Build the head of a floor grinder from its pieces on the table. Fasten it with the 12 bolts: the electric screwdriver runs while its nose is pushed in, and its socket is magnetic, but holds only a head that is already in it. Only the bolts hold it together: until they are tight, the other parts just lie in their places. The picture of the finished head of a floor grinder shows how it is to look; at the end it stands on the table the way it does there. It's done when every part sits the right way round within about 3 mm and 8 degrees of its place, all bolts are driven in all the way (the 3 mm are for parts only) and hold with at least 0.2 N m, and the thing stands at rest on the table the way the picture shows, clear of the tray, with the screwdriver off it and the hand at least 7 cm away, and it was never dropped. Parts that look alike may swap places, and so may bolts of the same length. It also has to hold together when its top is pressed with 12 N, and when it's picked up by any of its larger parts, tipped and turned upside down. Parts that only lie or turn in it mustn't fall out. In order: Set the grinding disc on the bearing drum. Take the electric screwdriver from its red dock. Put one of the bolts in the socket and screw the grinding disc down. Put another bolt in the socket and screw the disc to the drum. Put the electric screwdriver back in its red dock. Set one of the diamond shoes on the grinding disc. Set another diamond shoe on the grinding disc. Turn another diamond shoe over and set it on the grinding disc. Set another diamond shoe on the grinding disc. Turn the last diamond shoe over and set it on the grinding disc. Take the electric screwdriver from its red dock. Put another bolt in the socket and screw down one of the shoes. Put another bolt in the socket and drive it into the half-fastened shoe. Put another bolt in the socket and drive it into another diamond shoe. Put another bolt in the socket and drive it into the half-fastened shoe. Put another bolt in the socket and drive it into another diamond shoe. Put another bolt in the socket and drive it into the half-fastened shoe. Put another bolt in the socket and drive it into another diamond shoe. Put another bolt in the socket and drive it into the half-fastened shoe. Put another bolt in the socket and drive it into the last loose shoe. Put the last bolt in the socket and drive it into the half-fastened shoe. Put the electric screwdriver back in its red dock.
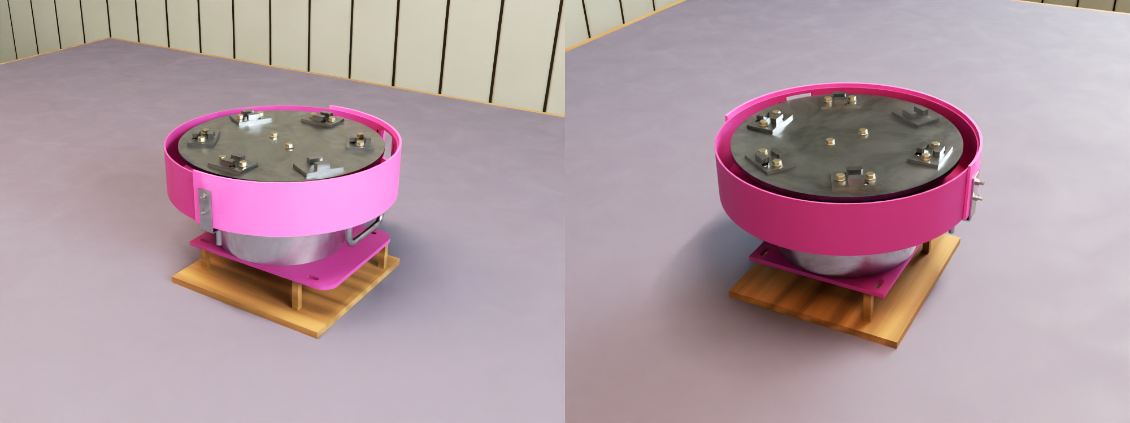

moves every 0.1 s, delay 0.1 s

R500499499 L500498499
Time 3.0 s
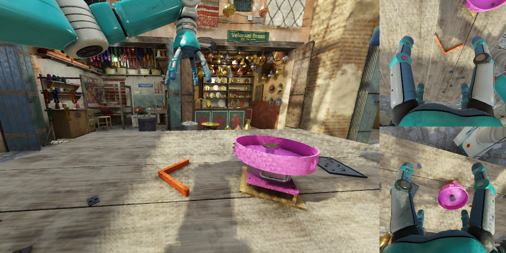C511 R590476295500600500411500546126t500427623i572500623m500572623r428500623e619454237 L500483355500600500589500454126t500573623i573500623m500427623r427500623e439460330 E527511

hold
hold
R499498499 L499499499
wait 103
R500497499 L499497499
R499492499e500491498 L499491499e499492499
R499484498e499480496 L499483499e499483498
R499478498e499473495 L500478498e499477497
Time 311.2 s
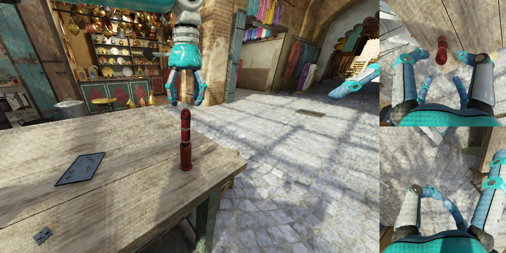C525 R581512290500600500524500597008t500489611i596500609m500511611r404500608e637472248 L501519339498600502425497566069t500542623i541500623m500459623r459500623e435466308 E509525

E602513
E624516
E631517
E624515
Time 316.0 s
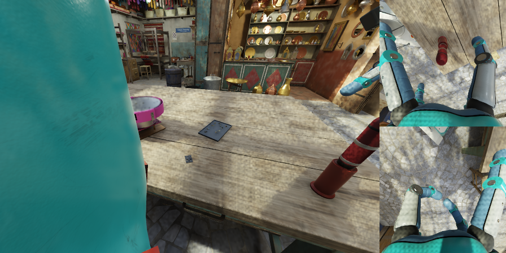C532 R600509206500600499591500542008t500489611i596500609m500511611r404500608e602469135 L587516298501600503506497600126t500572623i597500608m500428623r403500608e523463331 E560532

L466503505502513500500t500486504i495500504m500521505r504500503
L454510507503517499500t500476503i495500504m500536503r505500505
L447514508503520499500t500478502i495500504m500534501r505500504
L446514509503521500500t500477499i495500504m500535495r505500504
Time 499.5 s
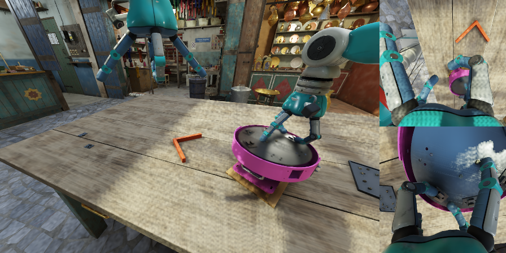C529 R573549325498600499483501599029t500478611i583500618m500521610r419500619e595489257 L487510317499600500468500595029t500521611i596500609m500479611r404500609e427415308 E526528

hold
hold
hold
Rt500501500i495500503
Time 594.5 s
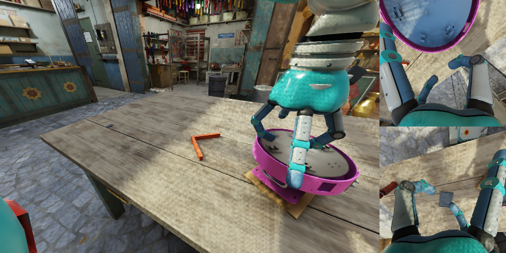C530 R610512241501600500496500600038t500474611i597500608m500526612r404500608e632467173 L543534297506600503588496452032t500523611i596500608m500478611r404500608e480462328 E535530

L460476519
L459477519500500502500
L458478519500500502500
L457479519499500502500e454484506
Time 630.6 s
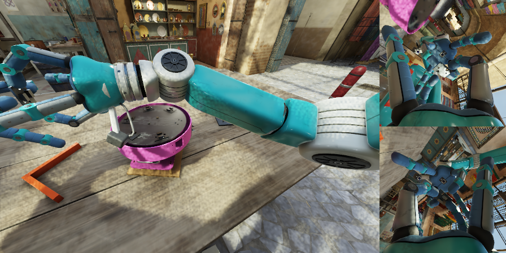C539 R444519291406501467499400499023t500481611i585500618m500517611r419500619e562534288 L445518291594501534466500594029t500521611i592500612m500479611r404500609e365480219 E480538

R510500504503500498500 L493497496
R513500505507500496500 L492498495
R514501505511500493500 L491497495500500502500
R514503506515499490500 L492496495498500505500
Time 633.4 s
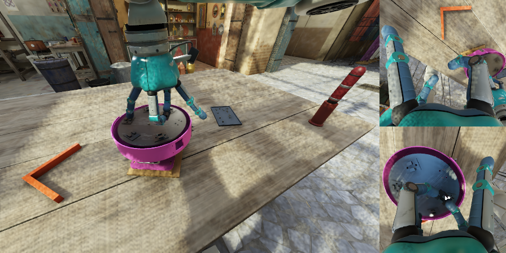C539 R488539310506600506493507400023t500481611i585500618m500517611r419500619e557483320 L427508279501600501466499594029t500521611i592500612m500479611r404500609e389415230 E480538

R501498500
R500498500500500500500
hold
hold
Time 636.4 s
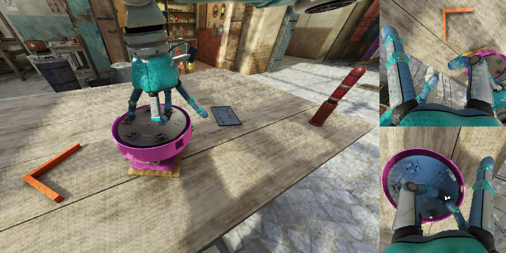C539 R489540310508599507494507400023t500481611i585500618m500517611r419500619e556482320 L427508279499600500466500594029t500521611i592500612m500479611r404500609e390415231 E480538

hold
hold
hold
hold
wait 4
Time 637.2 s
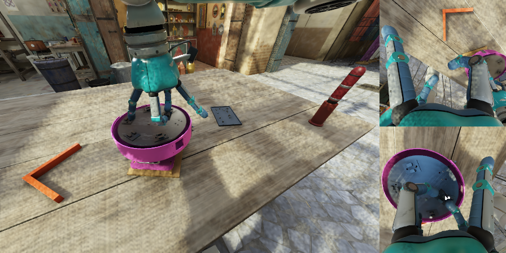C539 R489540310508599507494507400023t500481611i585500618m500517611r419500619e556482320 L427508279499600500466500594029t500521611i592500612m500479611r404500609e390415231 E480538

hold
hold
hold
hold
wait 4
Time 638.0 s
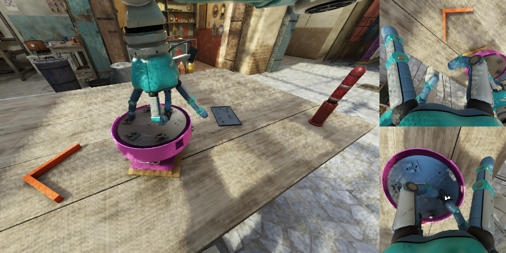C539 R489540310508599507494507400023t500481611i585500618m500517611r419500619e556482320 L427508279499600500466500594029t500521611i592500612m500479611r404500609e390415231 E480538

hold
hold
hold
hold
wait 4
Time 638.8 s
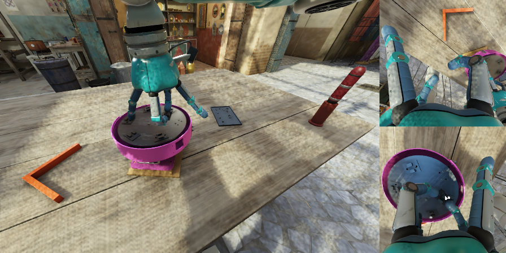C539 R489540310508599507494507400023t500481611i585500618m500517611r419500619e556482320 L427508279499600500466500594029t500521611i592500612m500479611r404500609e390415231 E480538

hold
hold
hold
hold
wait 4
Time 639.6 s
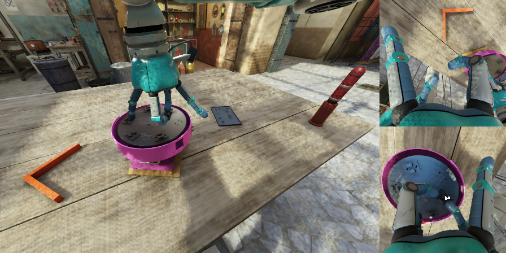C539 R489540310508599507494507400023t500481611i585500618m500517611r419500619e556482320 L427508279499600500466500594029t500521611i592500612m500479611r404500609e390415231 E480538

hold
hold
hold
hold
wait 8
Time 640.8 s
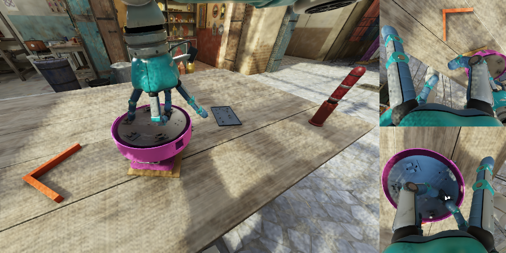C539 R489540310508599507494507400023t500481611i585500618m500517611r419500619e556482320 L427508279499600500466500594029t500521611i592500612m500479611r404500609e390415231 E480538

hold
hold
hold
hold
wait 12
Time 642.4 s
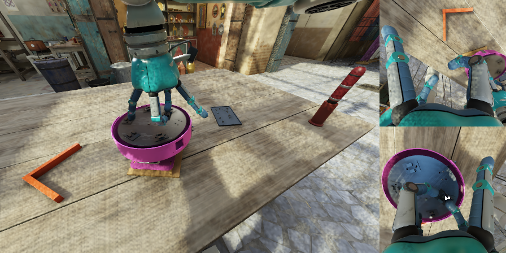C539 R489540310508599507494507400023t500481611i585500618m500517611r419500619e556482320 L427508279499600500466500594029t500521611i592500612m500479611r404500609e390415231 E480538

hold
hold
hold
Rt500503499
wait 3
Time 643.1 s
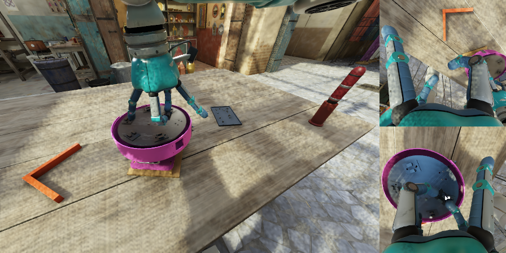C539 R489540310508599507494507400023t500481612i585500618m500517611r419500619e556482320 L427508279499600500466500594029t500521611i592500612m500479611r404500609e390415231 E480538

hold
hold
hold
Rt500504498
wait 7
Rm500495497
hold
hold
hold
hold
Rt500504497
hold
hold
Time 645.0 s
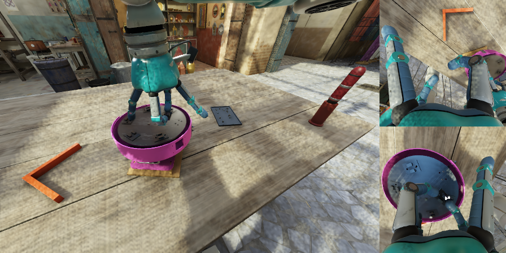C539 R489540310508599507494507400023t500481612i585500618m500517611r419500619e556482320 L427508279499600500466500594029t500521611i592500612m500479611r404500609e390415231 E480538

hold
R501499500t500503498
R504500503499499502500
R507502507498499504500
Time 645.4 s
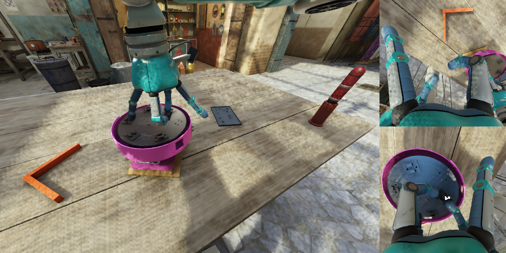C539 R489540310507600507494507400023t500481611i585500618m500517611r419500619e556482320 L427508279499600500466500594029t500521611i592500612m500479611r404500609e390415231 E480538

R511504512497498506500
R513506514497498507500
R512508512497498507500
R508507508498499505500
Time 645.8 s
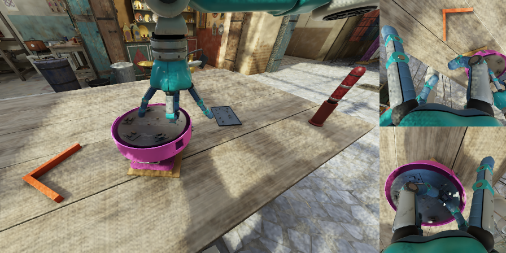C539 R494543316498600503497503400023t500481611i585500618m500517611r419500619e565484321 L427508279499600500466500594029t500521611i592500612m500479611r404500609e389415231 E480538

R504504504499500503500
R501501501
hold
R500499499
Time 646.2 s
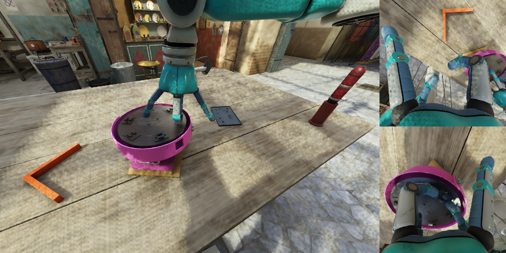C539 R495545317494600501497501400023t500481611i585500618m500517611r419500619e571486321 L427508279499600500466500594029t500521611i592500612m500479611r404500609e389415231 E480538

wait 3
Ri502500499m500496498
R500499500t500501499i501500499m500499499
R500501500t500499500i501500500m500501500
Rt500497500m500502500
Rt500496500i499500501m500504500
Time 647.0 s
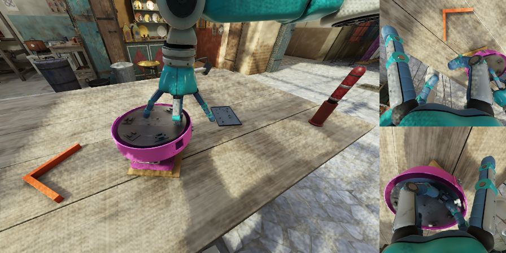C539 R495546317494600501497501400023t500481611i586500617m500517611r419500619e570487321 L427508279499600500466500594029t500521611i592500612m500479611r404500609e390415231 E480538

Rt500495500i499500501m500505500
Rt500495500i505500496m500508500r493500496
Ri508500494m500508500r490500494
Ri506500495m500507500r490500493
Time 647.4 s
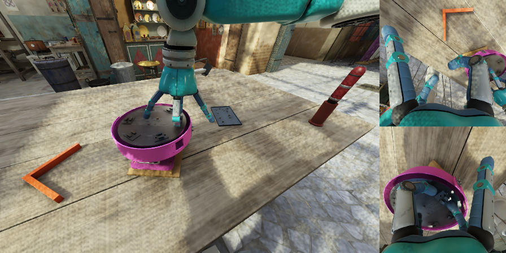C539 R495546317494600501497501400033t500476611i585500618m500522611r418500618e570487321 L427508279499600500466500594029t500521611i592500612m500479611r404500609e390415231 E480538

Ri505500496r491500493
Ri508500494r493500495
Ri508500493
hold
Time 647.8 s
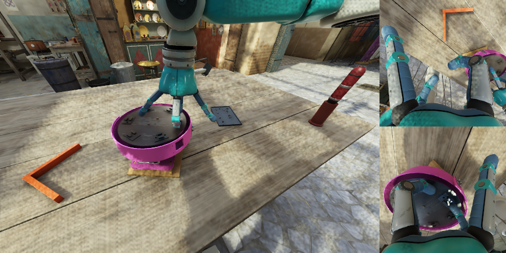C539 R495546317494600501497501400042t500474611i589500615m500529611r407500611e570487321 L427508279499600500466500594029t500521611i592500612m500479611r404500609e390415231 E480538

Ri506500495m500499500r499500499
Ri503500497m500498500
Ri503500497m500497499
Ri502500498
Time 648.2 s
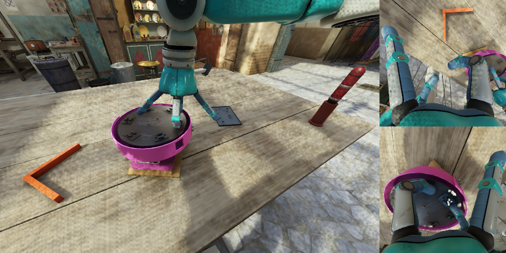C539 R495546317494600501497501400042t500474611i594500610m500529611r404500609e570487321 L427508279499600500466500594029t500521611i592500612m500479611r404500609e389415231 E480538

Ri503500497m500498499
Rm500498500
hold
hold
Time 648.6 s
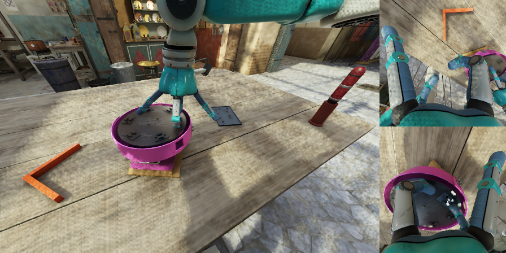C539 R495546317494600501497501400039t500474611i593500611m500526611r404500608e570487321 L427508279499600500466500594029t500521611i592500612m500479611r404500609e389415231 E480538

Rm500499500
hold
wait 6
Rm500500501
hold
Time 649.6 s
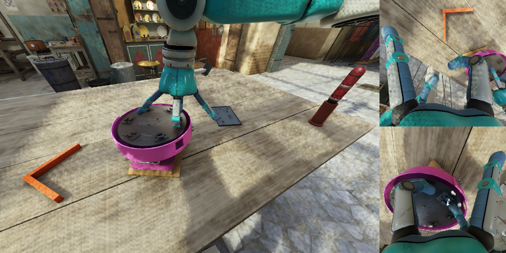C539 R495546317494600501497501400038t500474611i593500611m500525611r404500608e570487321 L427508279499600500466500594029t500521611i592500612m500479611r404500609e389415231 E480538

Rm500501501
hold
hold
Rm500500499
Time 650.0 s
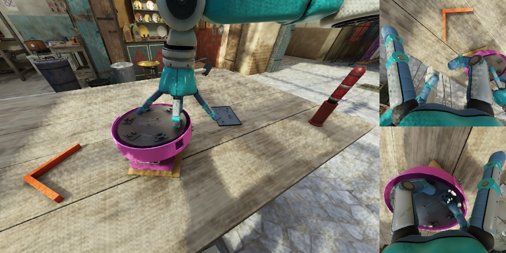C539 R495546317494600501497501400039t500474611i593500611m500526612r404500608e570487321 L427508279499600500466500594029t500521611i592500612m500479611r404500609e389415231 E480538

hold
hold
hold
hold
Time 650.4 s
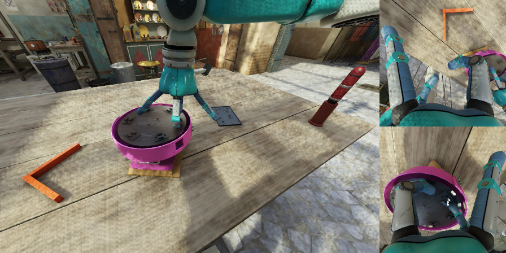C539 R495546317494600501497501400039t500474611i593500611m500526611r404500608e570487321 L427508279499600500466500594029t500521611i592500612m500479611r404500609e389415231 E480538

hold
hold
hold
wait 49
R500498500502501498500
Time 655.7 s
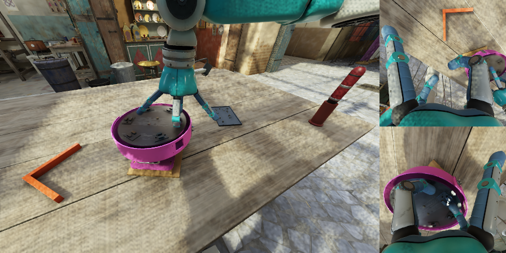C539 R495546317494600501497501400039t500474611i593500611m500526611r404500608e570487321 L427508279499600500466500594029t500521611i592500612m500479611r404500609e389415231 E480538

R500498500503501497500
R500499499502501498500
hold
R500499499
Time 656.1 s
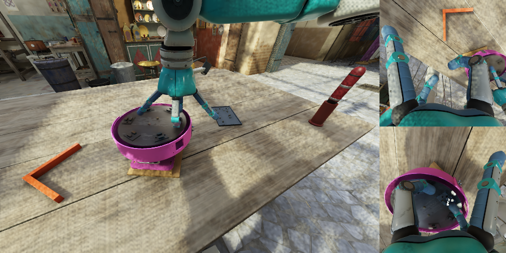C539 R495546318497600504496504400039t500474611i593500611m500526611r404500608e569486321 L427508279499600500466500594029t500521611i592500612m500479611r404500609e390415231 E480538

R500499499
hold
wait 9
R501500499
hold
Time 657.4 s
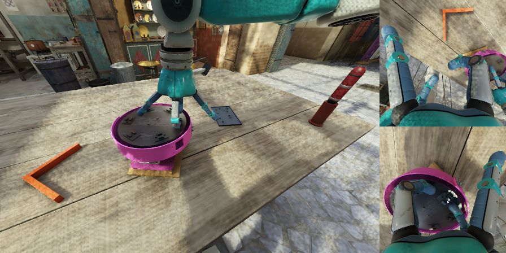C539 R495546318497600504495504400039t500474611i593500611m500526611r404500608e569487321 L427508279499600500466500594029t500521611i592500612m500479611r404500609e389415231 E480538

R501500499
R500500500
R500501499
hold
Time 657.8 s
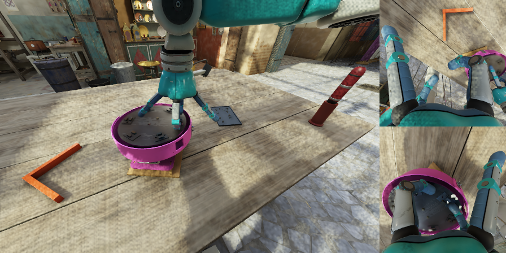C539 R495547318497600504495504400039t500474611i593500611m500526611r404500608e569487321 L427508279499600500466500594029t500521611i592500612m500479611r404500609e389415231 E480538

hold
Rm500501501
hold
hold
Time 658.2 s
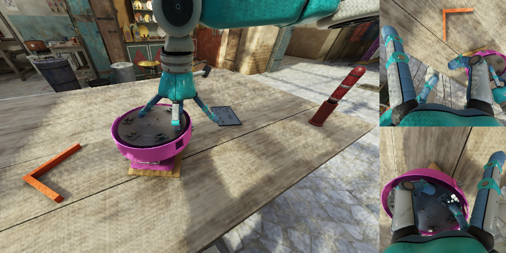C539 R495548317497600504495504400038t500474611i593500611m500526611r404500608e569487321 L427508279499600500466500594029t500521611i592500612m500479611r404500609e389415231 E480538

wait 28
Rm500502501
hold
hold
hold
hold
hold
hold
hold
hold
hold
R500500500
R500501500
Rm500501502
R500500500
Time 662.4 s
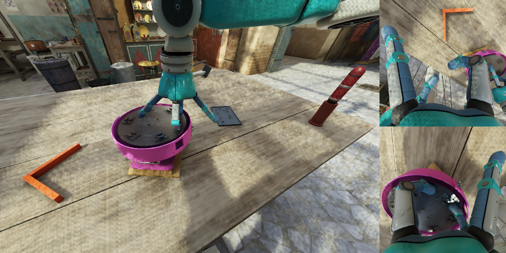C539 R495548318497600504496504400039t500474611i593500611m500526610r404500608e569487321 L427508279499600500466500594029t500521611i592500612m500479611r404500609e389415232 E480538

hold
R500500500500500500500
R500500499
R501500499
R501500500
R501500501
hold
R500500500
R500500499
R501500498
Rm500503503
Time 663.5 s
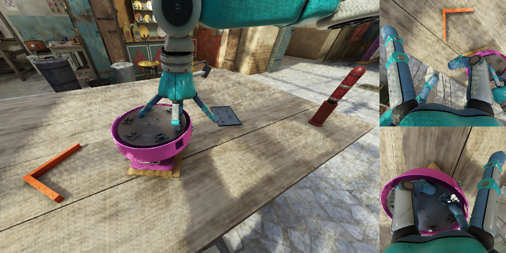C539 R495548317497600503496503400038t500474611i593500611m500525611r404500608e569487321 L427508279499600500466500594029t500521611i592500612m500479611r404500609e389415231 E480538

R500500498
R501500498
R501500498
R501500498m500505503
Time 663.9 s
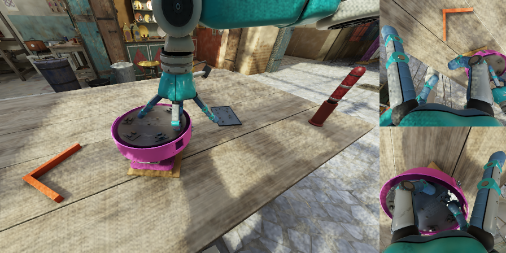C539 R495548317497600503496503400037t500474611i593500611m500524611r404500608e569487320 L427508279499600500466500594029t500521611i592500612m500479611r404500609e389415231 E480538

R501500497
Rm500506503
hold
R500500498m500507503
hold
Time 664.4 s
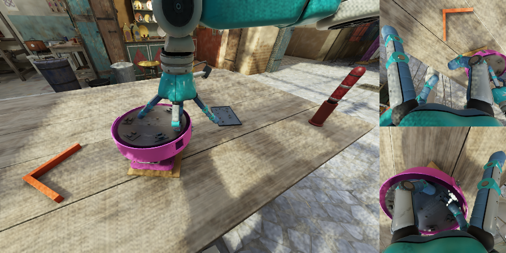C539 R495548316497600503496503400037t500474611i593500611m500524611r404500608e569488320 L427508279499600500466500594029t500521611i592500612m500479611r404500609e389415231 E480538

Rm500507503
Rm500507503
hold
hold
hold
hold
hold
hold
hold
hold
Rm500506503
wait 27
Rm500505504
hold
hold
hold
Rm500506503
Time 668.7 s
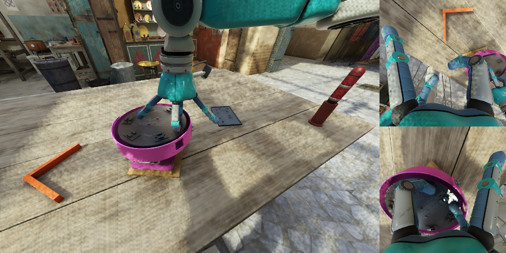C539 R495548316497600503496503400038t500474611i593500611m500526611r404500608e569488321 L427508279499600500466500594029t500521611i592500612m500479611r404500609e389415231 E480538

R501500498
hold
R500500498
R500499497
R500498497
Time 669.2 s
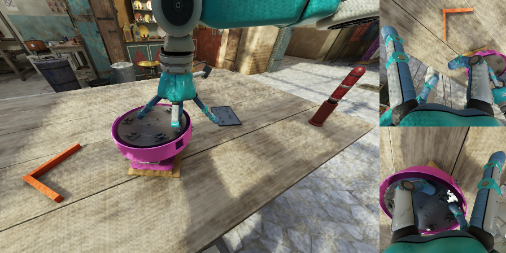C539 R495548316497600503496503400039t500474611i593500611m500526612r404500608e569488320 L427508279499600500466500594029t500521611i592500612m500479611r404500609e389415231 E480538

R500497498
R500495498m500504502
R501493499m500502501
R501492500m500498499
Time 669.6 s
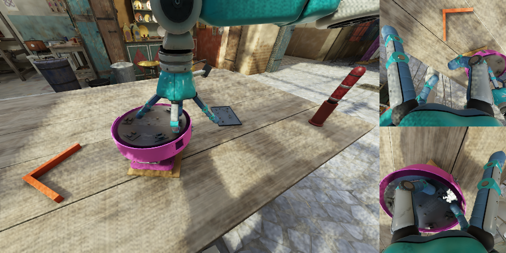C539 R495546315497600503496503400043t500474611i593500611m500530614r404500608e568487321 L427508279499600500466500594029t500521611i592500612m500479611r404500609e389415231 E480538

R501493499m500496498
R500496499m500496498
Rm500497498
hold
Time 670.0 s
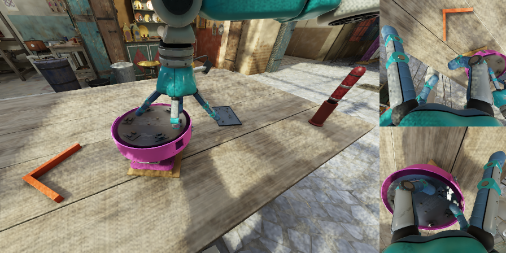C539 R495545315497600504496503400040t500474611i593500611m500527612r404500608e569486321 L427508279499600500466500594029t500521611i592500612m500479611r404500609e389415231 E480538

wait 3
R499497498500500499500
R496494496
R492491493501500497500
R487489490501500496500
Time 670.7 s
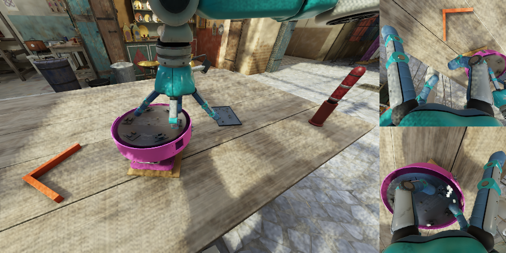C539 R494544314499600503496503400039t500474611i593500611m500526611r404500608e565485321 L427508279499600500466500594029t500521611i592500612m500479611r404500609e389415231 E480538

R486489489501500496500
R490490491501500496500
R494494494
R498496497500500499500
